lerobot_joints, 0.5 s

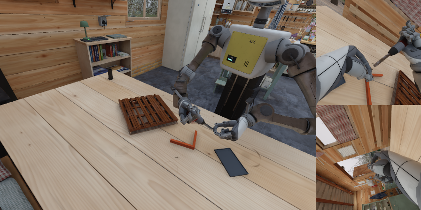R joints 48 1 -30 68 129 -19 46, 721 228 319, -4 71 70, 79 45 -41, 0, tips 25 84 119, 26 83 97, 6 36 63, -12 33 60. L joints 4 53 -36 127 -2 -47 137, 571 236 138, 49 -74 -46, -74 -63 22, 0, tips 19 -45 122, 20 -56 123, 7 -48 69, -11 -46 61. Torso joints 729. Base. Camera 1104 475 605, -50 -65 -57, -83 55 9
{"right_j1.pos": 48.0, "right_j2.pos": 1.3, "right_j3.pos": -29.6, "right_j4.pos": 68.1, "right_j5.pos": 129.2, "right_j6.pos": -19.4, "right_j7.pos": 46.4, "right_grip.pos": 0, "right_thumb_x.pos": 25.4, "right_thumb_y.pos": 83.9, "right_thumb_z.pos": 119.1, "right_index_x.pos": 25.5, "right_index_y.pos": 82.7, "right_index_z.pos": 97.2, "right_middle_x.pos": 5.7, "right_middle_y.pos": 36.5, "right_middle_z.pos": 63.1, "right_ring_x.pos": -12.2, "right_ring_y.pos": 32.9, "right_ring_z.pos": 59.9, "left_j1.pos": 3.6, "left_j2.pos": 52.7, "left_j3.pos": -35.6, "left_j4.pos": 126.6, "left_j5.pos": -1.8, "left_j6.pos": -46.6, "left_j7.pos": 137.5, "left_grip.pos": 0, "left_thumb_x.pos": 18.7, "left_thumb_y.pos": -44.8, "left_thumb_z.pos": 122.2, "left_index_x.pos": 20.2, "left_index_y.pos": -56.3, "left_index_z.pos": 123.0, "left_middle_x.pos": 7.1, "left_middle_y.pos": -48.1, "left_middle_z.pos": 69.1, "left_ring_x.pos": -10.7, "left_ring_y.pos": -45.9, "left_ring_z.pos": 60.8, "t1.pos": 729.1, "forward.pos": 0.0, "left.pos": 0.0, "turn_left.pos": 0.0}

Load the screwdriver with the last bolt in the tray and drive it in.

{"right_j1.pos": 48.2, "right_j2.pos": 1.6, "right_j3.pos": -30.1, "right_j4.pos": 68.3, "right_j5.pos": 129.3, "right_j6.pos": -18.9, "right_j7.pos": 46.8, "right_grip.pos": 0, "right_thumb_x.pos": 28.2, "right_thumb_y.pos": 96.1, "right_thumb_z.pos": 108.9, "right_index_x.pos": 25.2, "right_index_y.pos": 76.9, "right_index_z.pos": 95.7, "right_middle_x.pos": 5.8, "right_middle_y.pos": 38.9, "right_middle_z.pos": 60.2, "right_ring_x.pos": -12.6, "right_ring_y.pos": 35.2, "right_ring_z.pos": 57.2, "left_j1.pos": 4.8, "left_j2.pos": 52.7, "left_j3.pos": -35.7, "left_j4.pos": 126.4, "left_j5.pos": -0.8, "left_j6.pos": -47.3, "left_j7.pos": 137.2, "left_grip.pos": 0, "left_thumb_x.pos": 19.7, "left_thumb_y.pos": -51.8, "left_thumb_z.pos": 120.2, "left_index_x.pos": 21.9, "left_index_y.pos": -47.3, "left_index_z.pos": 117.9, "left_middle_x.pos": 7.1, "left_middle_y.pos": -48.1, "left_middle_z.pos": 68.1, "left_ring_x.pos": -10.7, "left_ring_y.pos": -46.9, "left_ring_z.pos": 59.8, "t1.pos": 729.2, "forward.pos": 0.0, "left.pos": 0.0, "turn_left.pos": 0.0}
